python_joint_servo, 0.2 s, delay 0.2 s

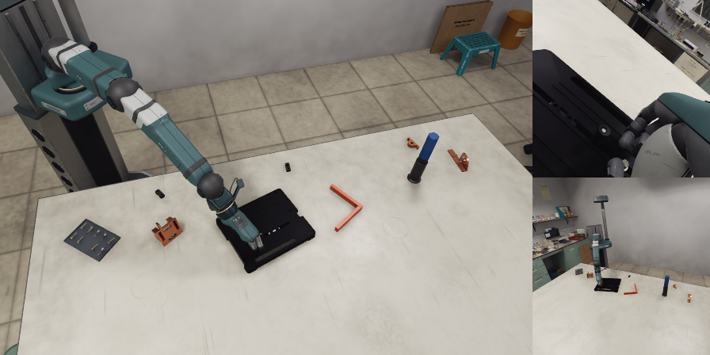R joints 12 82 39 17 14, 845 -148 21, 13 12 -98, 91 -40 7, 7, tips 18 31 107, 18 63 108, 6 44 74. Torso joints 636. Base. Camera 1159 -664 1047, -30 57 -76, 88 47 0
arm.servo_j([0.214, 1.433, 0.687, 0.291, 0.248])
arm.gripper.move(0.007)
arm.move_thumb(0.018, 0.031, 0.107)
arm.move_index(0.018, 0.063, 0.108)
arm.move_middle(0.006, 0.044, 0.074)
torso.move(0.636)
base.move(0.000, 0.000, 0.000)

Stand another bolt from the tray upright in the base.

arm.servo_j([0.220, 1.378, 0.746, 0.286, 0.244])
arm.move_index(0.017, 0.063, 0.108)
arm.move_middle(0.007, 0.044, 0.074)
